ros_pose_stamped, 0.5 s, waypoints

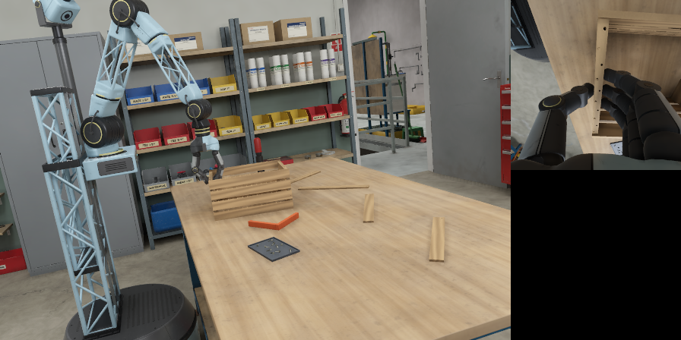R 450 -258 907, 0 0 -100, 99 -17 0, 9, tips 0 -14 175, 30 18 178, 0 18 178, -30 19 178. Base. Camera 242 -1870 1250, 24 95 -20, 95 -26 -13
pose: {position: {x: 0.4496, y: -0.2582, z: 0.9071}, orientation: {x: -0.765, y: -0.644, z: 0.000, w: 0.000}}
gripper: {position: 0.0088}
thumb: {thumb_x: 0.0000, thumb_y: -0.0137, thumb_z: 0.1754}
index: {index_x: 0.0303, index_y: 0.0184, index_z: 0.1781}
middle: {middle_x: 0.0000, middle_y: 0.0185, middle_z: 0.1782}
ring: {ring_x: -0.0303, ring_y: 0.0189, ring_z: 0.1781}
base: {forward: 0.0000, left: 0.0000, turn_left: 0.000}

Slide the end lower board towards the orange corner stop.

pose: {position: {x: 0.4433, y: -0.2718, z: 0.9068}, orientation: {x: -0.749, y: -0.662, z: -0.001, w: 0.000}}
gripper: {position: 0.0000}
thumb: {thumb_x: 0.0000, thumb_y: 0.0077, thumb_z: 0.1642}
index: {index_x: 0.0303, index_y: 0.0050, index_z: 0.1732}
middle: {middle_x: 0.0000, middle_y: 0.0050, middle_z: 0.1733}
ring: {ring_x: -0.0303, ring_y: 0.0076, ring_z: 0.1735}
